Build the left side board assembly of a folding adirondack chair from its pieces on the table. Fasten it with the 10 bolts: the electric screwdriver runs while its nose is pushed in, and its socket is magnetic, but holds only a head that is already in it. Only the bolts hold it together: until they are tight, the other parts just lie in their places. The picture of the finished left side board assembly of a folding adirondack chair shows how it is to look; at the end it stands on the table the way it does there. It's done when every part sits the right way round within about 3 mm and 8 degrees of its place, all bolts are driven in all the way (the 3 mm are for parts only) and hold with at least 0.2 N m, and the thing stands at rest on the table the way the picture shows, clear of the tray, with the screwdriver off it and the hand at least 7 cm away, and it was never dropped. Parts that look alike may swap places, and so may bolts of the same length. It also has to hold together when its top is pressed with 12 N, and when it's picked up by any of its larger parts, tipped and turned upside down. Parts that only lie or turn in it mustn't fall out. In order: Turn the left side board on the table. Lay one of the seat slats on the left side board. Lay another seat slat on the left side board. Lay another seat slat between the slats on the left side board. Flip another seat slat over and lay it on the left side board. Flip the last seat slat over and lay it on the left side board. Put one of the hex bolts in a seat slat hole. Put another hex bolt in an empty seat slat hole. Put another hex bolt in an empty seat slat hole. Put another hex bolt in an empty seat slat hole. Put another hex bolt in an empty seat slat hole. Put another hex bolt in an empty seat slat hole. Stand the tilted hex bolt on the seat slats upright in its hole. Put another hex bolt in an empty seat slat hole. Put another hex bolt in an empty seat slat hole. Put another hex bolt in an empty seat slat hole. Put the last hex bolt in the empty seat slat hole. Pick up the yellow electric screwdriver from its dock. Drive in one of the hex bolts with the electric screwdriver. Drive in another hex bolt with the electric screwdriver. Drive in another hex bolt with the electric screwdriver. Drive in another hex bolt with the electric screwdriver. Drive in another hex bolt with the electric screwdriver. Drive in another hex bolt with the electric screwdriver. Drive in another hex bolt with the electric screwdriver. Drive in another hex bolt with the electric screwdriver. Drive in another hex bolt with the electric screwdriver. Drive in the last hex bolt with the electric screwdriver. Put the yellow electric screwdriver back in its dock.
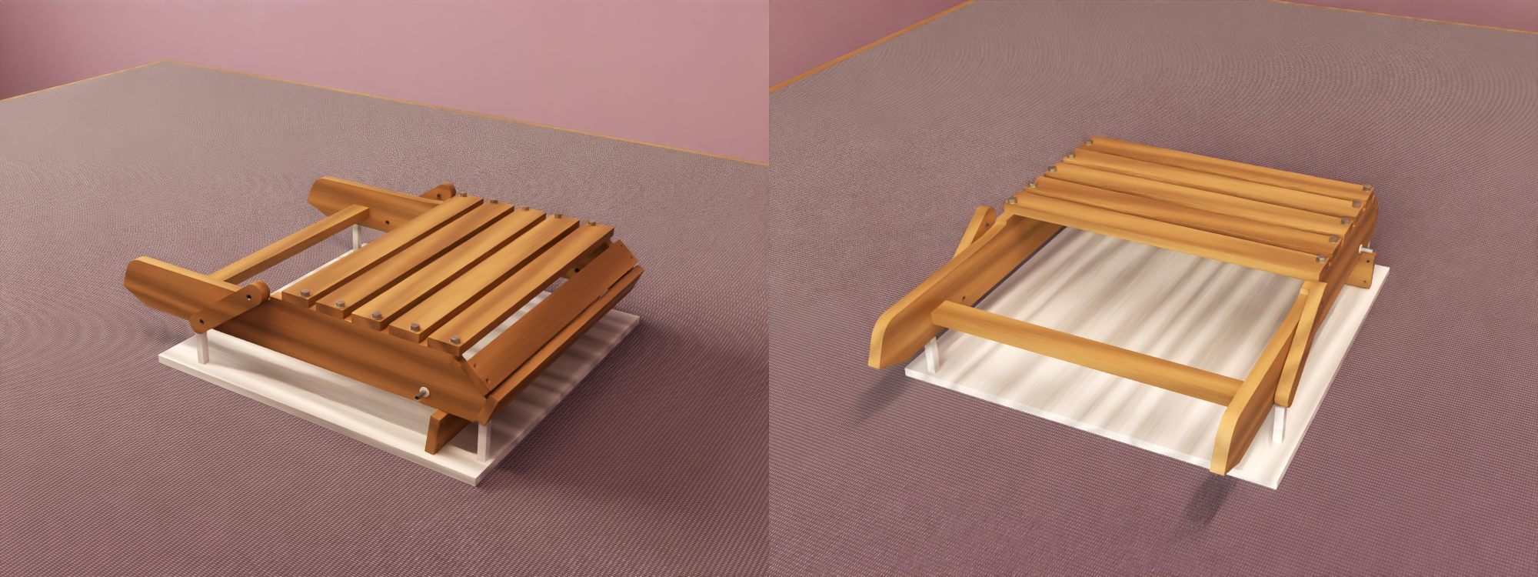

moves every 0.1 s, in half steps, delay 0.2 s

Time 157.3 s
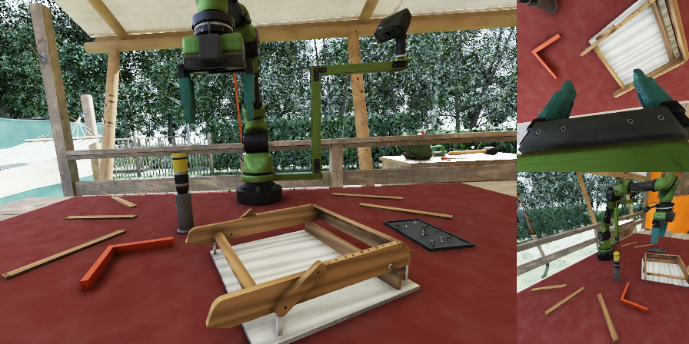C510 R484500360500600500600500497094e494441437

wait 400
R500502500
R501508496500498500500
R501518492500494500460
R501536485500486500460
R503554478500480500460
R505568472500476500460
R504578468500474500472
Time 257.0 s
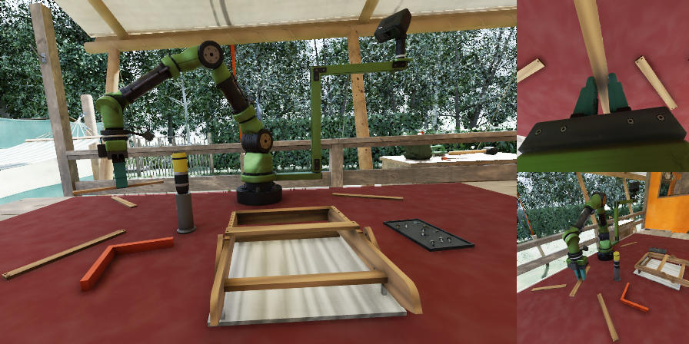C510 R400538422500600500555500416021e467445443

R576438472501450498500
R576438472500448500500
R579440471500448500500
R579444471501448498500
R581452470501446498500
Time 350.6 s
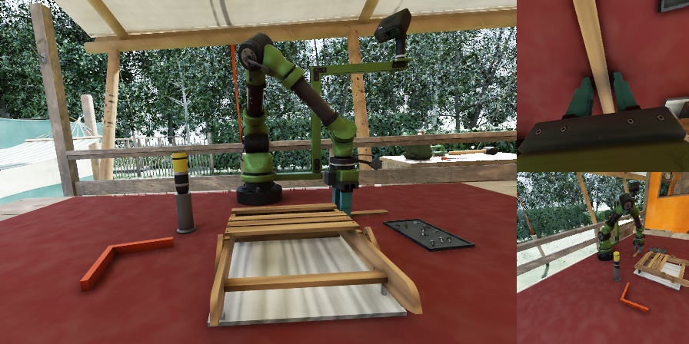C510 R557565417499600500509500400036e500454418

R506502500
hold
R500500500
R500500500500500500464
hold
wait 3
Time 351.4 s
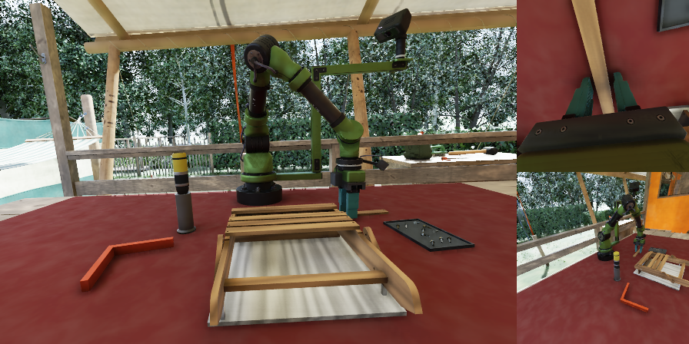C510 R561566417499600500509500400036e504455417

hold
hold
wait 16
R500498500
R500494500
R498486499
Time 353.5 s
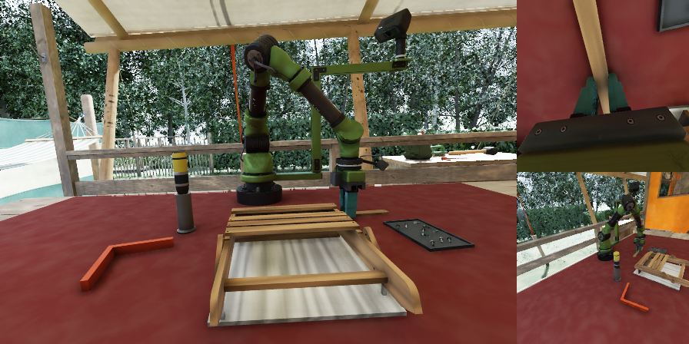C510 R561566417499600500509500400021e504455417

R492474493e478490510
R482464484
R469456471500502500500
R458448461
R450446454500502500500
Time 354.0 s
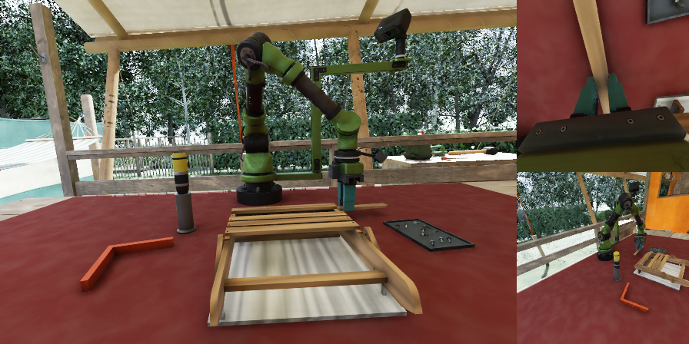C510 R558559415500600500509500400021e500453419

R445448449e443484532
R441450447
R441452447499502502500
R439460447499504502500
R439470442e464502514
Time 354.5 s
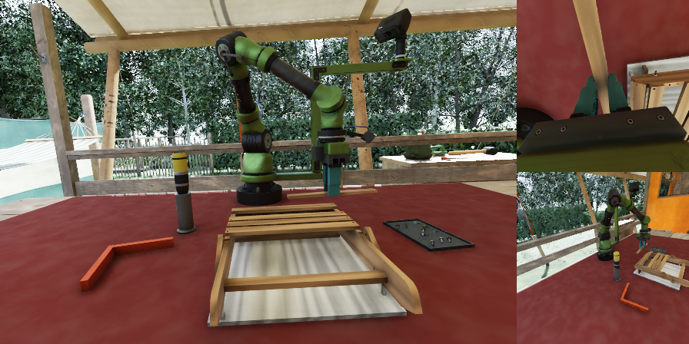C510 R543545402500600500507500400021e484447429

R439482440500502500500
R437490442
R433496440500502500500
R435500441
R442506445499502502500e476518484
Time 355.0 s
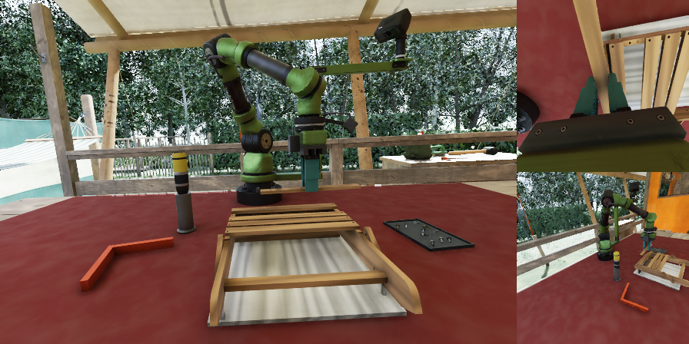C510 R526539386500600500505500400021e475447433

R450510452
R465516465500502500500
R478520478
R490520491
R497514497
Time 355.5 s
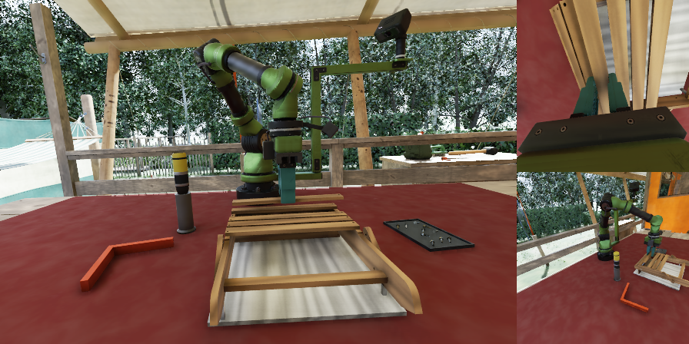C510 R513541374500600501503501400021e469451430

R500508500
hold
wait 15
R499502497
R499506497
R500508500
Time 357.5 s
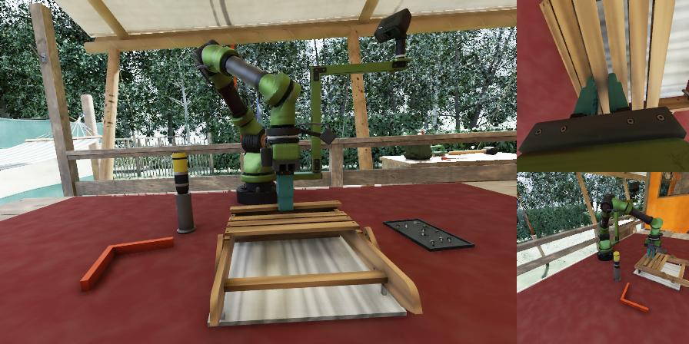C510 R512544373500600500503500400021e468453428

R500506500
R500504500
hold
hold
hold
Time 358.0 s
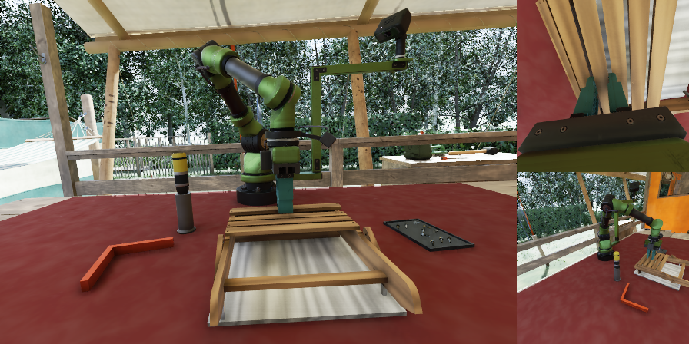C510 R512546373500600500503500400021e468454427

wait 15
R500502500500500500515
R501502498500500500507
hold
R500500500
hold
hold
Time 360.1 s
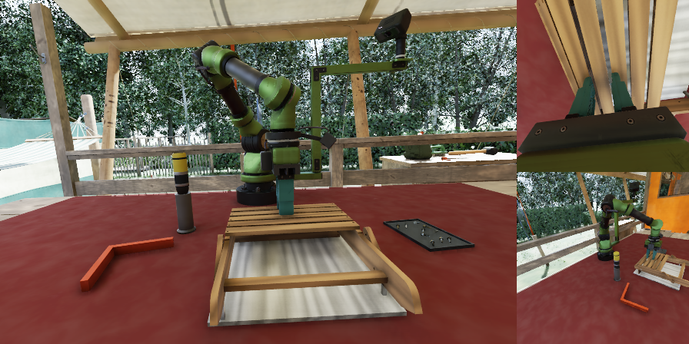C510 R512546373500600500503500400028e468454427

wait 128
R500494500
R504488501500500500485
R516482503499498497500
R533480509500496494500e499498502
R554482515502492488500
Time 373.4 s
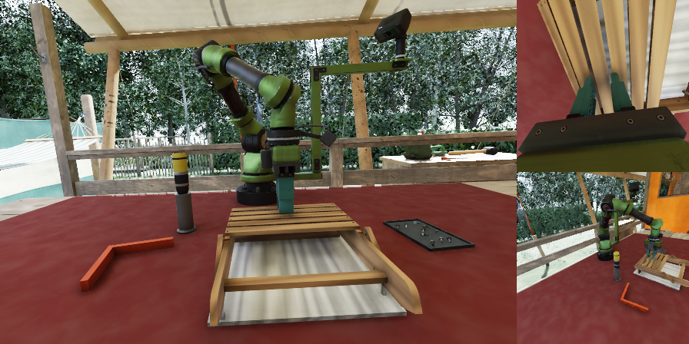C510 R512545373500600500503500400028e469453427

R574486520501488484500
R589494523502486482500e507512479
R597498525502486480500
R596502527504486480500
R594504526504486480500e512526464
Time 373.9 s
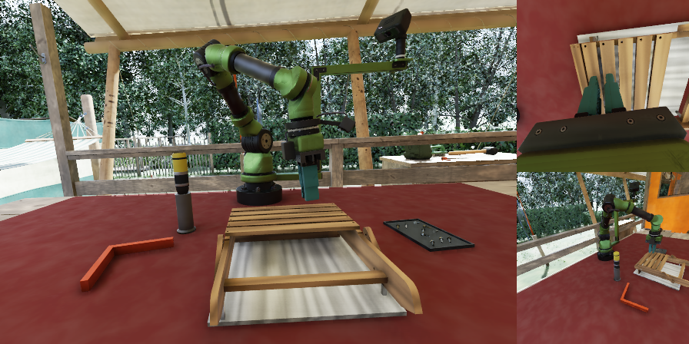C510 R529541377511599501512500401013e470454426

R597510525505486478500
R597520525505486478500
R597530525505486478500e529544449
R595536525505486478500
R595540525506486481500
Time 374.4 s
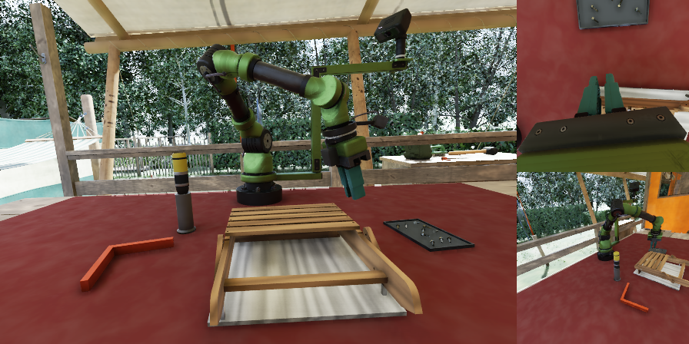C510 R555543384529595508525501403013e475461415

R593540526506486481500e543560451
R585536523506486483500
R572532519505490485500
R551522512504494489500
R529512507502496492500
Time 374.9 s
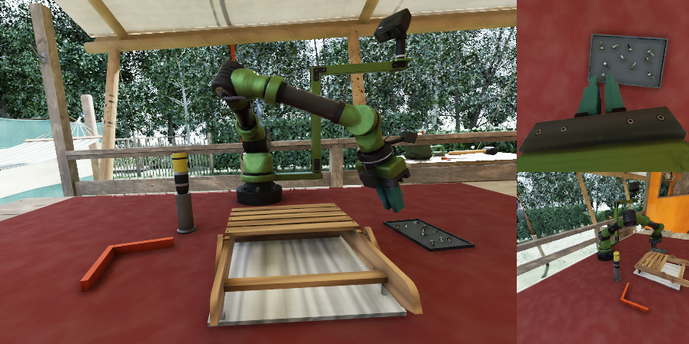C510 R581553391543588519538501408013e486476402

R514506502
hold
hold
hold
hold
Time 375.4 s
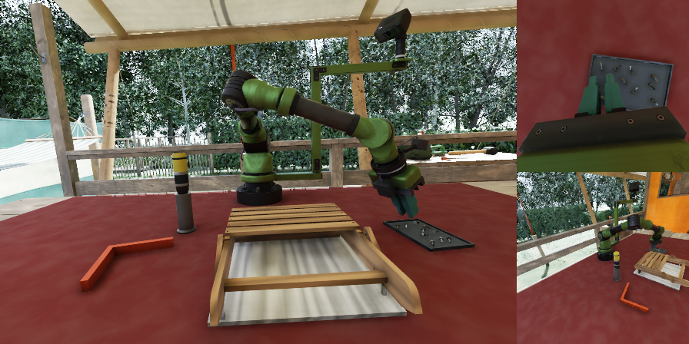C510 R589557393548585522542500409013e490481398

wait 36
R504502501501500498500
R511504506501500496500
R520510511505502491500
R527516513506502487500
R529518514506502487500
R527518513506502487500e502538488
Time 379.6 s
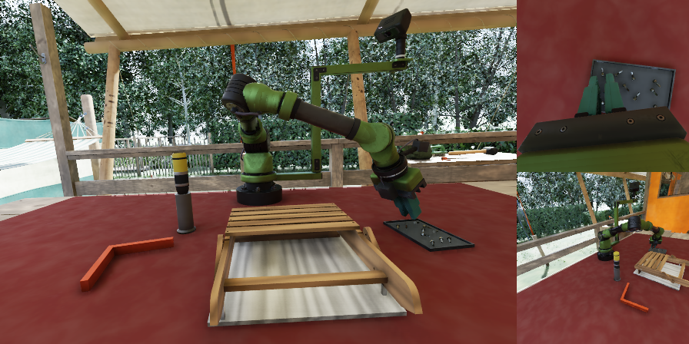C510 R592559394552582524541501409013e491483398

R518516508503502490500
R509514505
R503512503
R502508501
R503506499500500500487
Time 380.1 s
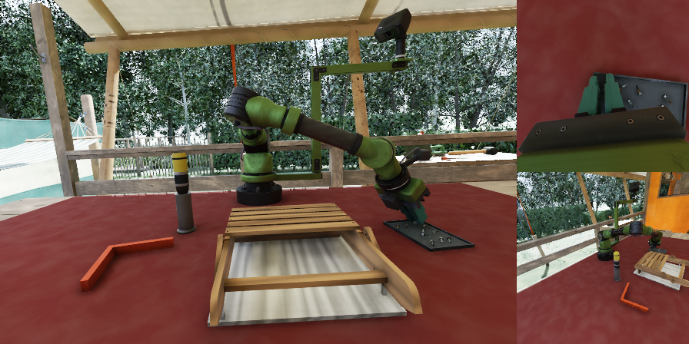C510 R597563397558577525540500408013e492490395

hold
R500506500
hold
hold
hold
hold
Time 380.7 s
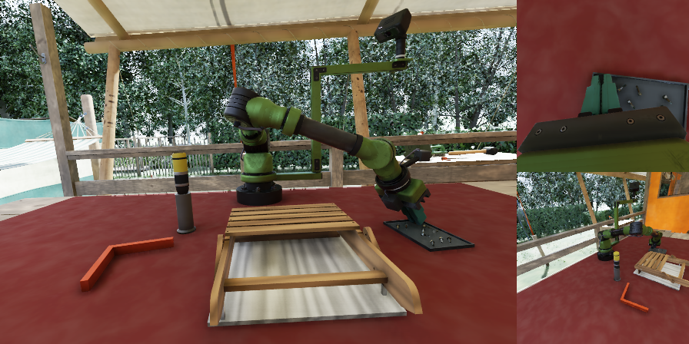C510 R597563397559577525540500408006e492491395

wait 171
R500504500
R500498500
R494490498499500504500
R483478494496504511500
R466470489491506522500
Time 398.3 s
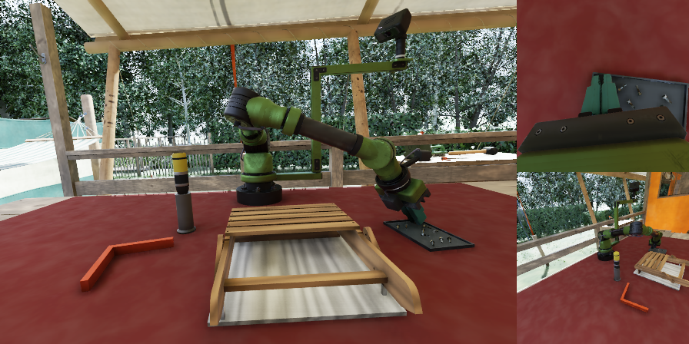C510 R597563396558577525540500408006e492491395

R445464480486510537500e513412538
R429462473483514551500
R416464467481516559500
R411464465480516563500
R409464464483516566500e555442551
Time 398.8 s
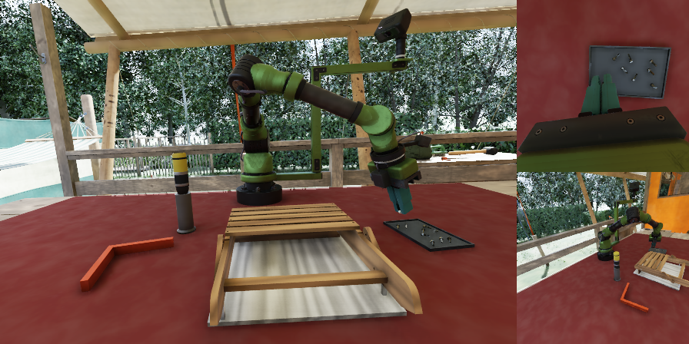C510 R583554392532594511531501405006e495472403

R407464463484518568500
R405466463486518569500
R409466464489518568500e560498517
R414474466492516565500
R424486469494514557500
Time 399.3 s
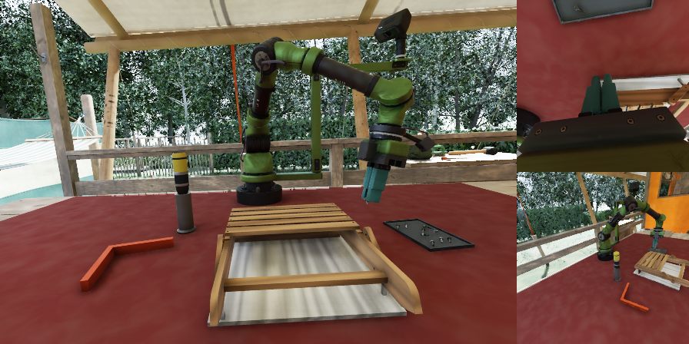C510 R558544382472596497514501401006e509457416

R442498477496512545500
R461506485496508530500
R480512491499504516500
R493512496500500506500
hold
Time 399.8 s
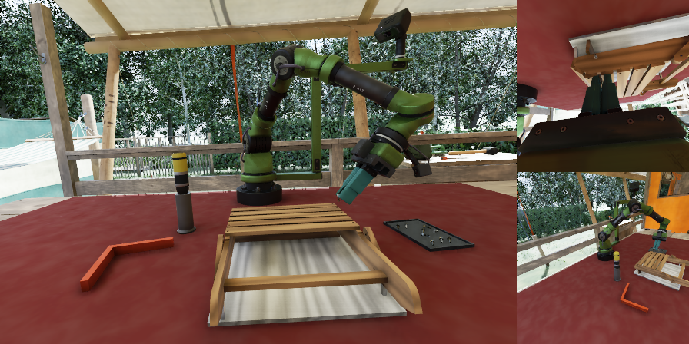C510 R543542376437578498503500400006e521461415

hold
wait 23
R498502499
R497504501
R499506502
R500506500
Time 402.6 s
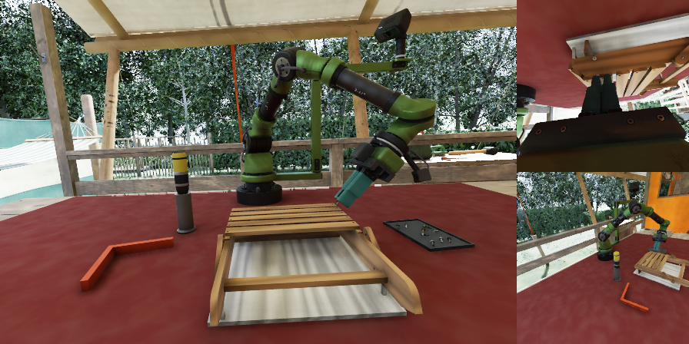C510 R542544375435576498503500400006e522463415

R501508498
R501508498
R500506500
hold
hold
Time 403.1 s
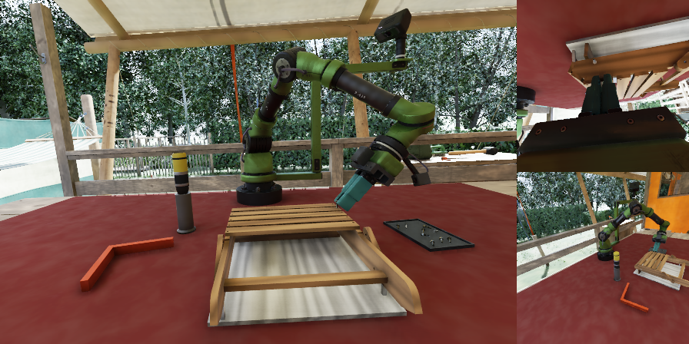C510 R542546375435576498503500400006e523463414

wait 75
R500502500500500500515
R500502500500500500506
R500502500
hold
R500500500
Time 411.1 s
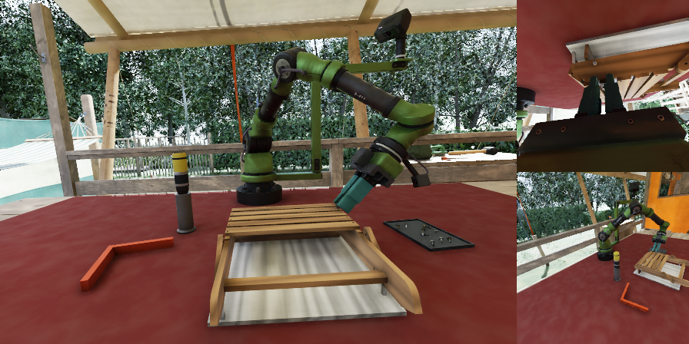C510 R541546375435576498503500400015e523464414

R500494500
R502486501
R511482499501498492500
R523482499501492484500
R541492503504484470500e466482502
